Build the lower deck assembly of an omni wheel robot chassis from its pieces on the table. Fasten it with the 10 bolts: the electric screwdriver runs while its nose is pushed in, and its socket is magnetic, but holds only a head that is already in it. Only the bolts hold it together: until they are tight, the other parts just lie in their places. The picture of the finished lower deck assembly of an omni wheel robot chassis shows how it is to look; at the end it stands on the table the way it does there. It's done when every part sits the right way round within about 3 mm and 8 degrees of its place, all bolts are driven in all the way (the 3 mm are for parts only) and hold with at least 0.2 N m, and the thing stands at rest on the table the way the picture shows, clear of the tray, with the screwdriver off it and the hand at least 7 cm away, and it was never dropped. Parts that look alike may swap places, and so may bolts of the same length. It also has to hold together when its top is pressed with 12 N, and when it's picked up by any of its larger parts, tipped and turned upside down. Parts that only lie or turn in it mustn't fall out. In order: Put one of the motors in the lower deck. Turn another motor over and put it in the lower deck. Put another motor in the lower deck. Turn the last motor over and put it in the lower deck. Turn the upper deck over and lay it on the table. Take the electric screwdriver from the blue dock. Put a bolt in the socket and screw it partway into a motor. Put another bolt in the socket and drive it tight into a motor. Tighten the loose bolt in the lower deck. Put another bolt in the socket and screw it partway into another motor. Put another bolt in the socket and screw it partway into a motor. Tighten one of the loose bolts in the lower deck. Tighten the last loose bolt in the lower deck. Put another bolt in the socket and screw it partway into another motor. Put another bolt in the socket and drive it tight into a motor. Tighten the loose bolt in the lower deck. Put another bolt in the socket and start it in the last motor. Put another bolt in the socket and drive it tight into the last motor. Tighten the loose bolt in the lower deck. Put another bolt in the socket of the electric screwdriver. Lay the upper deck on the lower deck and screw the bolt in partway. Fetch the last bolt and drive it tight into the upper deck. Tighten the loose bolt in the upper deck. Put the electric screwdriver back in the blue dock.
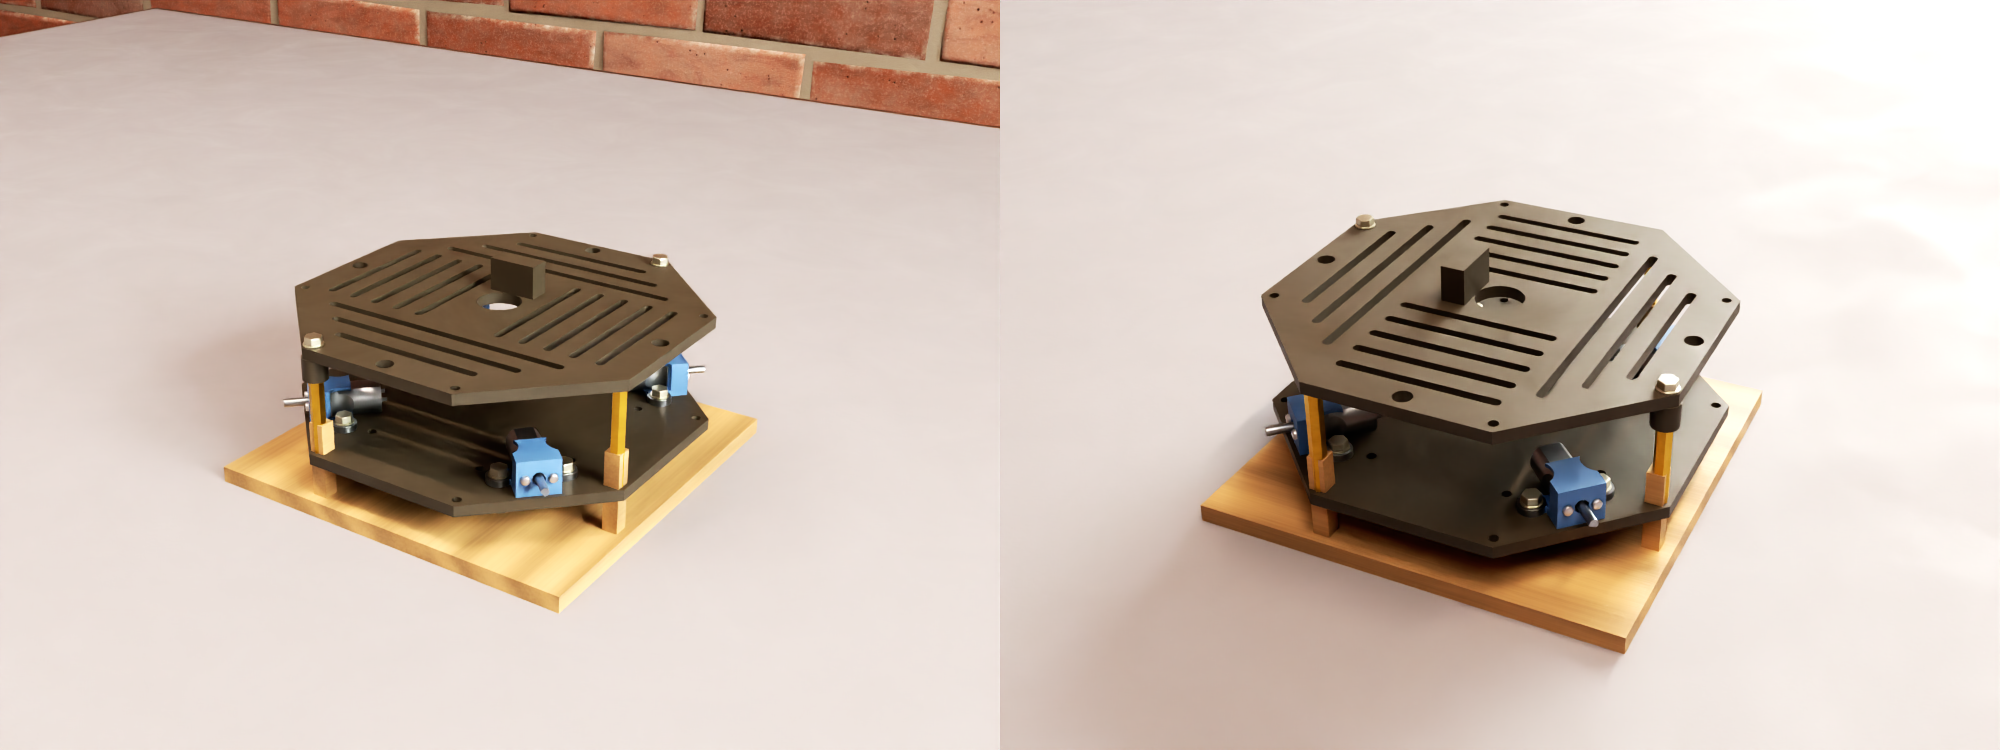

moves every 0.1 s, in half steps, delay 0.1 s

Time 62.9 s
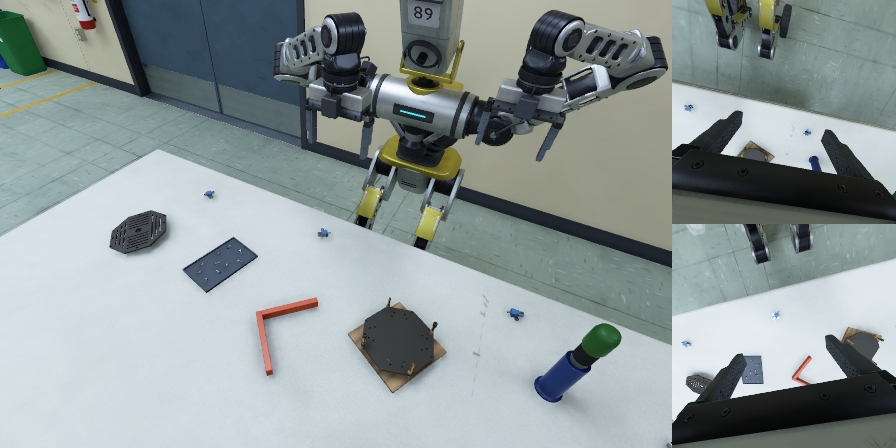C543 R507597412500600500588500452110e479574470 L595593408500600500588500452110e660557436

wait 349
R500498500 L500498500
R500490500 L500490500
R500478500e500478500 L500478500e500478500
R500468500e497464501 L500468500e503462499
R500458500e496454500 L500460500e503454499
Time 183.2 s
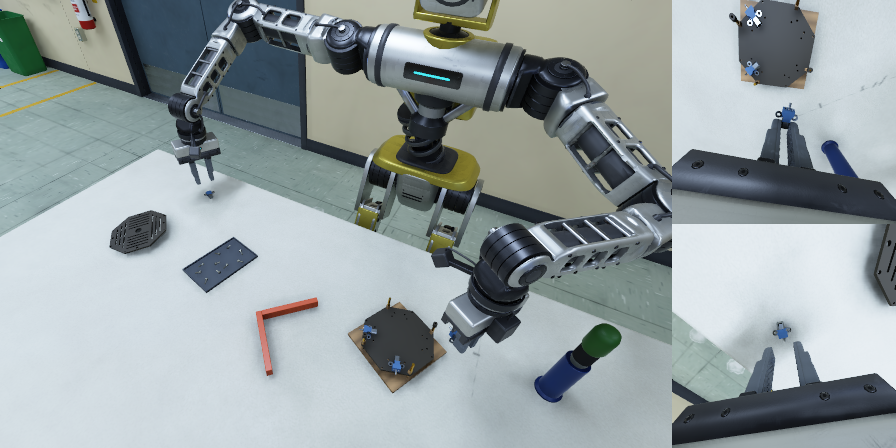C543 R415653456500600501415500447027e449560508 L558633323501600500591499542011e626583346

R500506500 L448536579500548500500
L449538577502544501500
L451540573502542501500
L464546556500538500500
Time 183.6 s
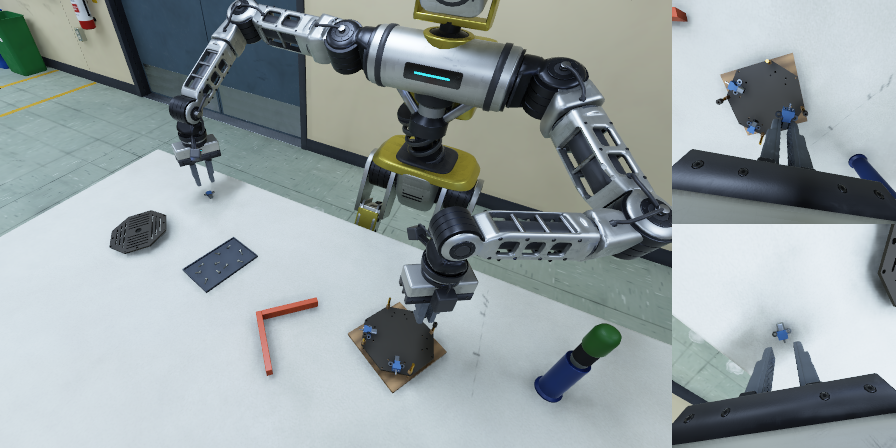C543 R415654457500600501415500447027e448561507 L547641340501600501600499506011e619588346

L479552534500532500500
L491548515499520502500
L497538505499508502500
L498520499
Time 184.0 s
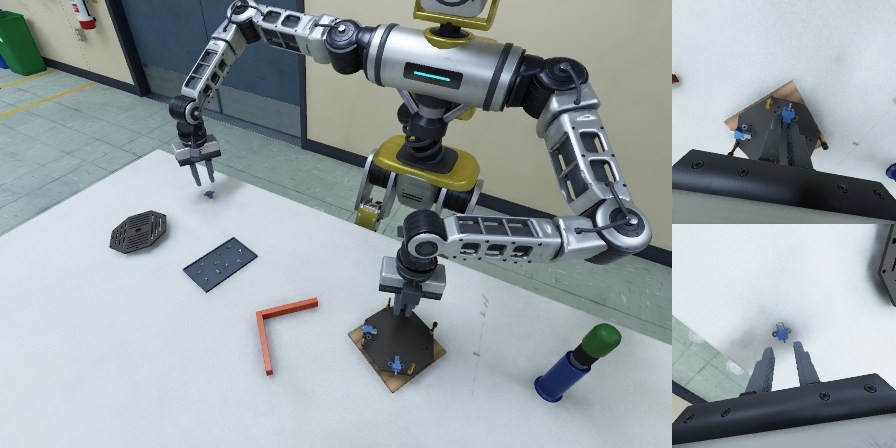C543 R415654456500600501415500447027e448561507 L541652349501600500598499482011e613593348

hold
hold
L502500501
hold
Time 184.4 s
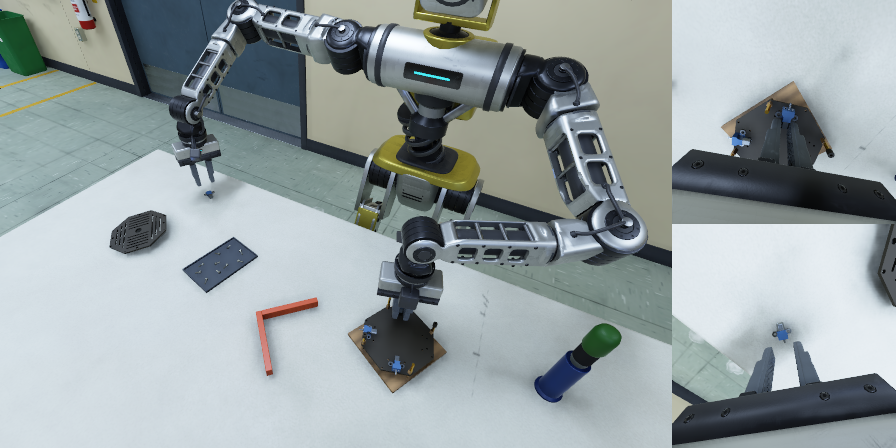C543 R415654456500600501415500447027e448561507 L541655349500600500598500481011e613594348

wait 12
L500502500
L499510497
L499518497
L500516500
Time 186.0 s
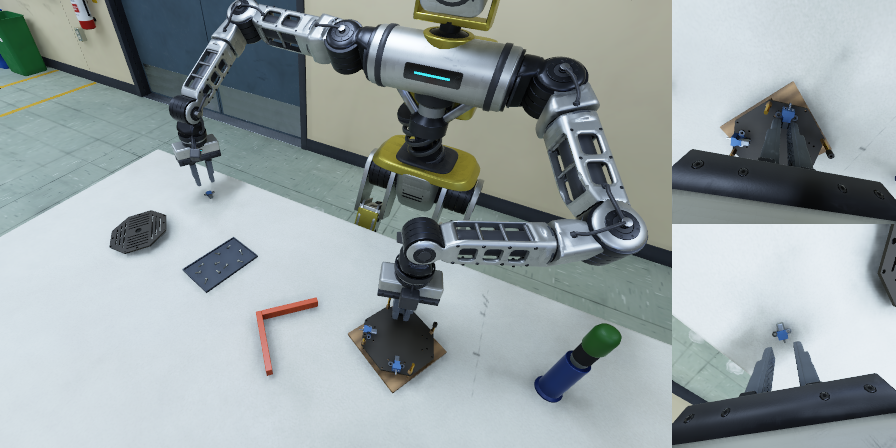C543 R415654456500600501415500447027e448561507 L541655348500600500598500481011e613594348

L500510500
hold
hold
hold
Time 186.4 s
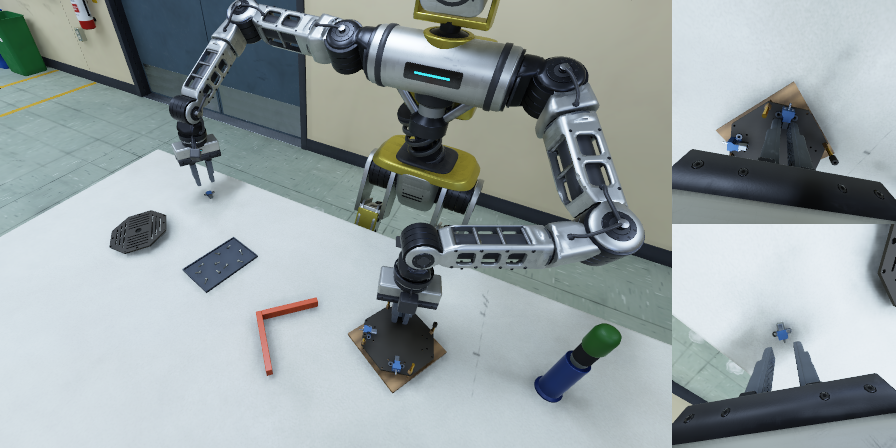C543 R415654456500600501415500447027e448561507 L541658348500600500598500481011e613595349

hold
hold
hold
hold
hold
hold
hold
hold
hold
hold
hold
hold
hold
hold
hold
hold
hold
hold
L500502500
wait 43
R501502498
R501514498500498500500
R500530500500496500500
R500534500500496500500
R500528500
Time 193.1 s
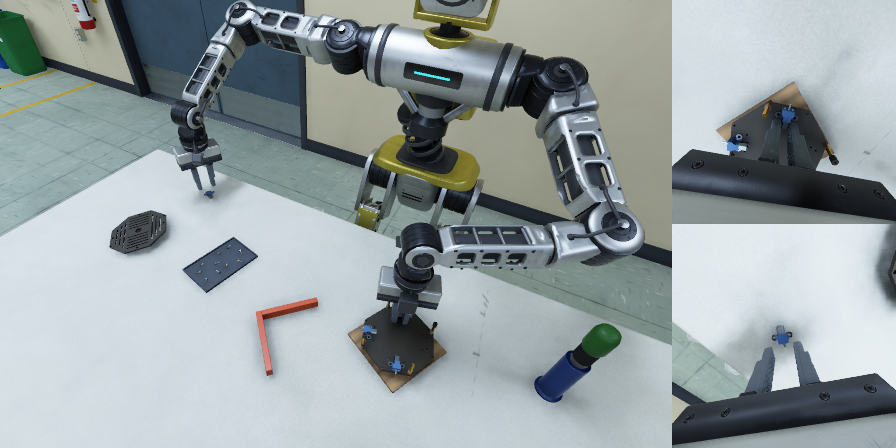C543 R415658456500600501416500445027e447562506 L541658348500600500598500481011e613595349

R500524500
R500522500
hold
R500504500500500500473
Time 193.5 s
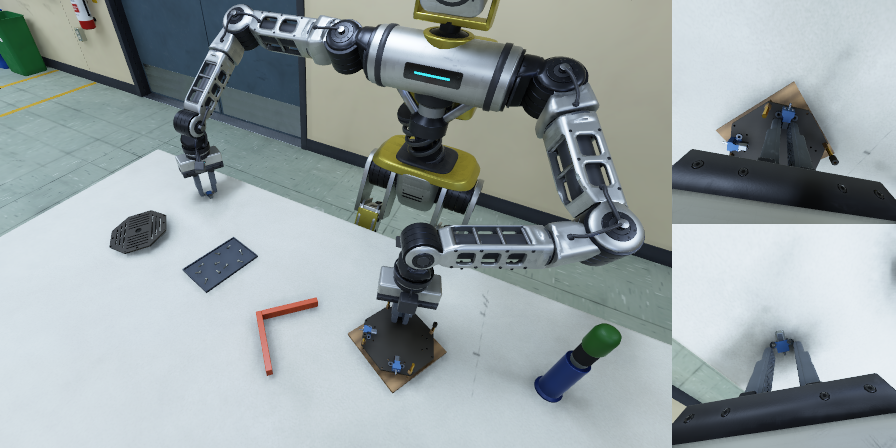C543 R415663456500600500417500445027e446564504 L541658348500600500598500481011e613595349

hold
R500500500
hold
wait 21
R500496500 L500502500500500500514
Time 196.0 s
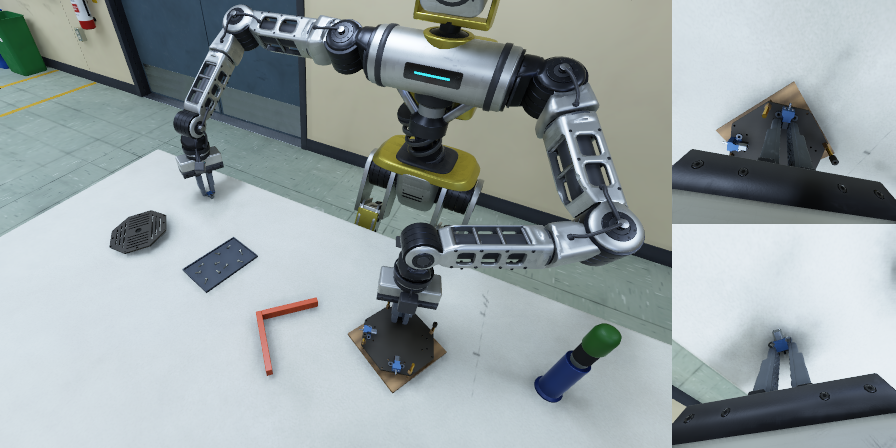C543 R415663456500600500417500445014e446564503 L541658348500600500598500481011e613595349

R500480500 L500502500500500500508
R505464496499504497500
R518456485500518488500
R531456472500532481500 L500498500
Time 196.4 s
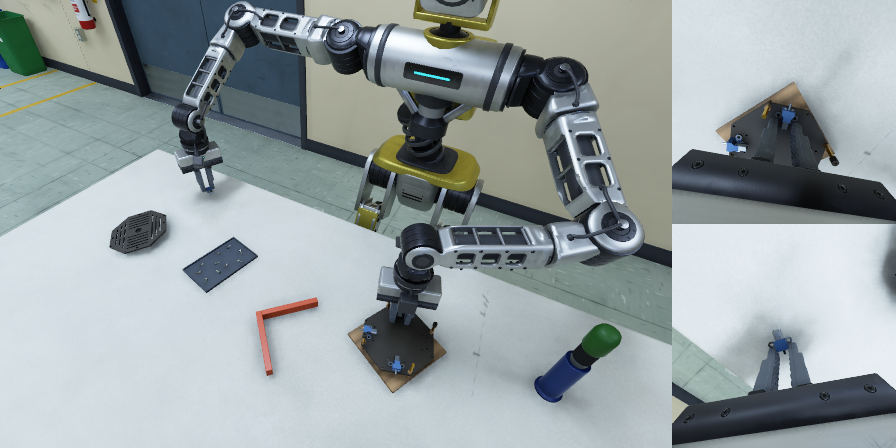C543 R416658456502600500415502447014e447562505 L541658348500600500598500481019e613595349

R550468455503540476500 L500490500
R563478442505544473500 L500482500500498500500
R568480438508546472500 L498474499501492503500
R568480438511550469500 L497468501502484508500
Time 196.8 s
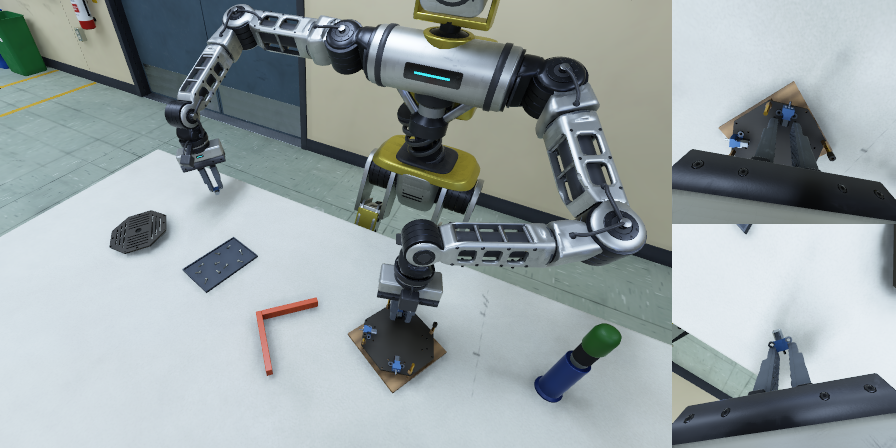C543 R427651445520598499405520477014e446563503 L541655348500600500598500483019e613594349

R570478437516554465500 L497464501503470514500
R569476436520556463500 L495464504505456519508
R567476435526560460500 L492466509507450520500
R569474436533562457500 L489466514510446522500
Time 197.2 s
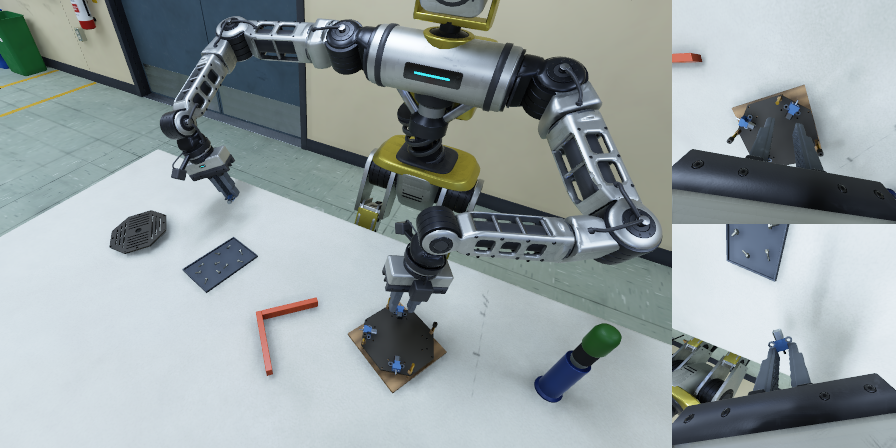C543 R443646431545589498413545521014e443569495 L540647349488599501599512509027e618593348

R570474437539560454500 L486468520514440527500
R570472437547560453500e491524445 L487470522519434530500
R569472439555558451500 L486470524525430532500
R568472441559552449500 L486468524533428531500
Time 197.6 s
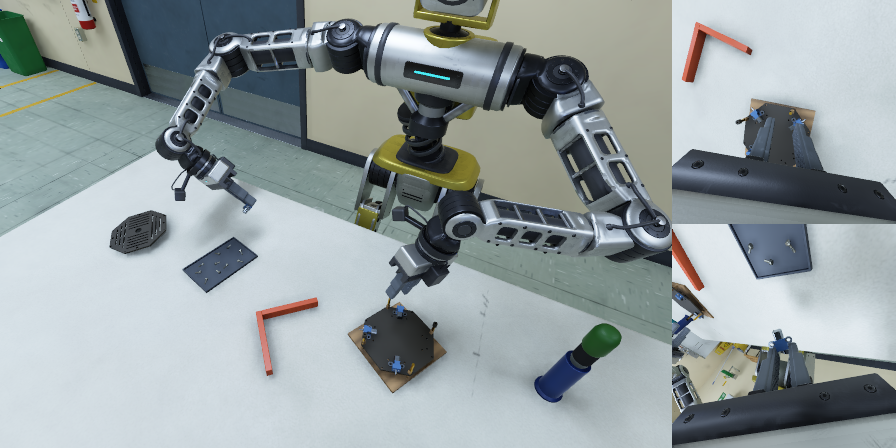C543 R458640417573569497453553570014e440575484 L537640353466594502579527555027e627595351

R567472440563546449500 L486466524540426534500
R566470437568540450500 L484466523546424537500
R566470437572532450500 L486466524551428535500
R562470439571526452500e508528437 L486464524557432534500
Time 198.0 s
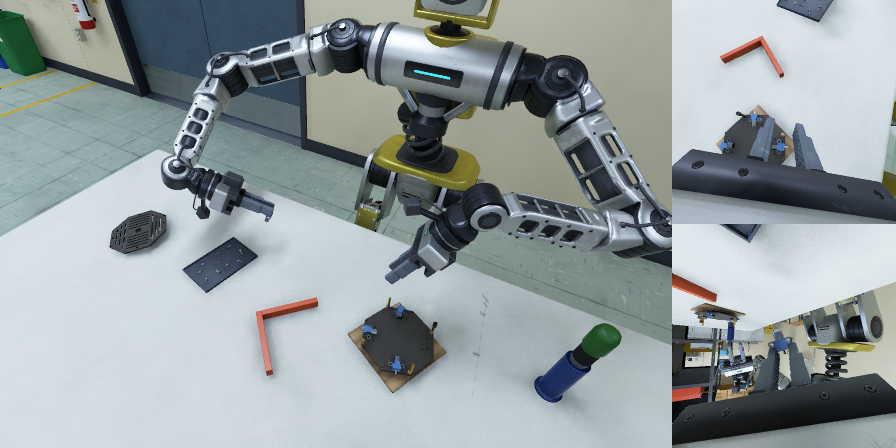C543 R473633403593538496497519598014e440582471 L534633359441581504528516595027e637600357

R562470439569520455500 L484464523559438533500
R561468437566512456500 L486464524562446533500
R562470439562506458500 L488464523561452530500
R562472439558502462500 L491464523558458528500
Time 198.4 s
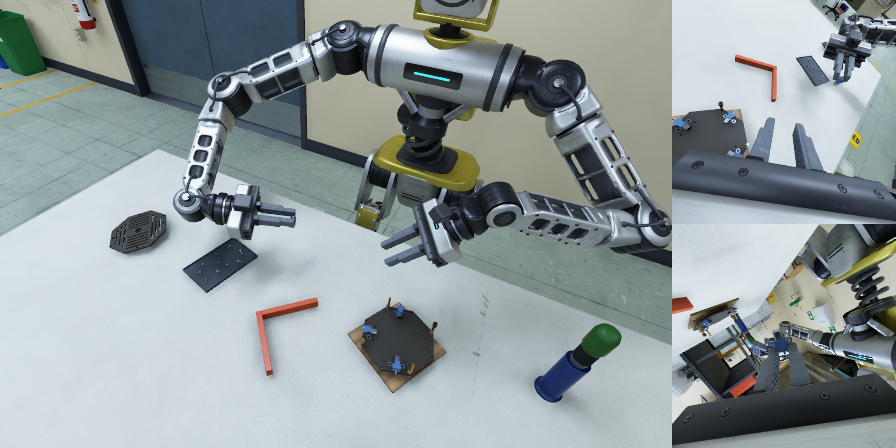C543 R487627389600506495506465594014e443589456 L531624364421561505485473595027e644606365

R560472438554498465500 L490464524553466525500
R558472439550496467500 L490466524550472521500
R559472440546494469500 L488468523547478519500
R558474442540492473500 L488472521541482518500
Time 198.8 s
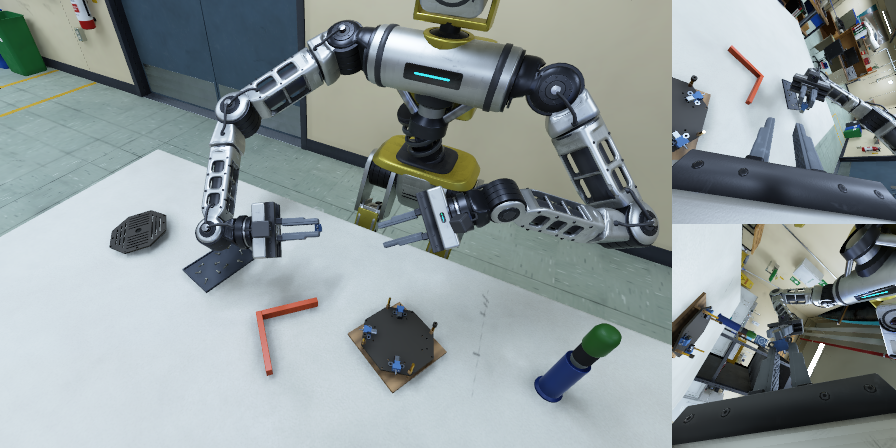C543 R500620376598481495491431572014e450595443 L529616369410544505472434570027e647611373

R554476449535490477500 L481488512531488514500
R547478461527492481500 L475502506520492510500
R537482480516496489500 L477506503
R526488495 L487506502
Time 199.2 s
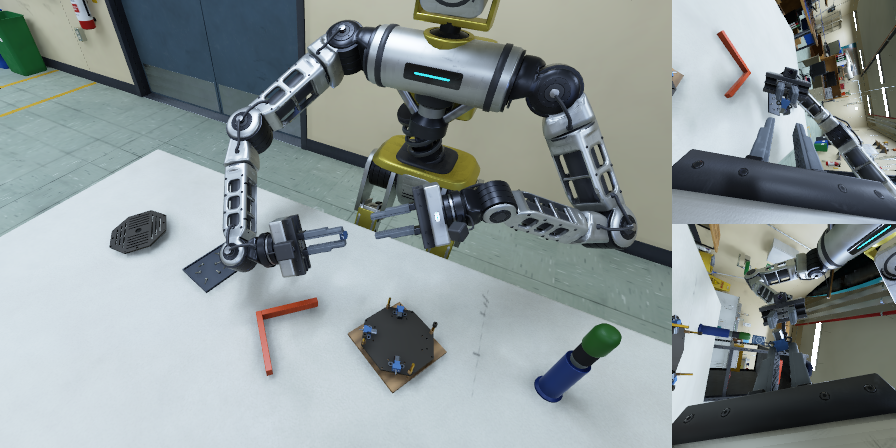C543 R512615366594467495474419553014e458599432 L524614372406534505473419552027e645618378

R514496499 L495504501500500500500
hold
L500500500
hold
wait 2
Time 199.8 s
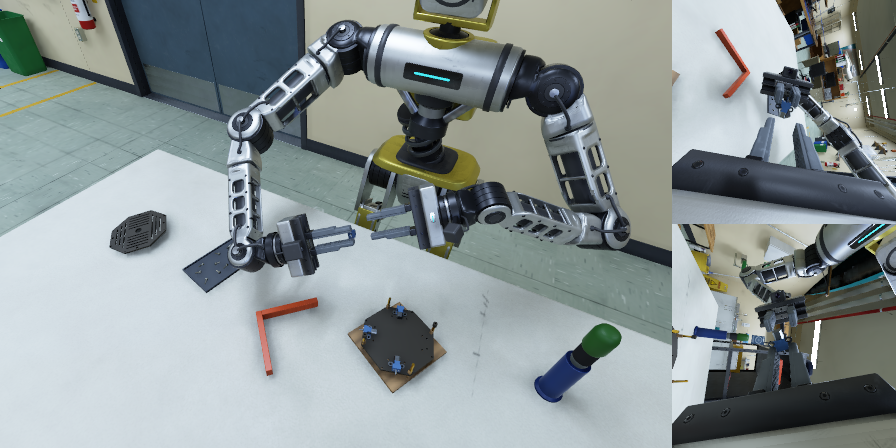C543 R515614365594466495473419552014e458600432 L523615372406534505473419552027e643619379

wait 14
L491506499497502501500
L477514500492506502500
L471514501492506502500
L475512503495504501500
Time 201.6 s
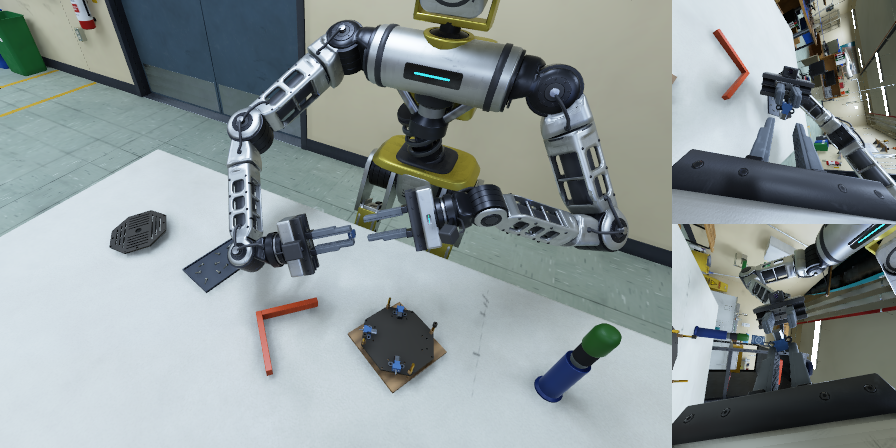C543 R515614365594466495473419552014e458600432 L521617372406534506475420555027e641620378

L477510503
L478508501
L487506499
L496504500500500500473
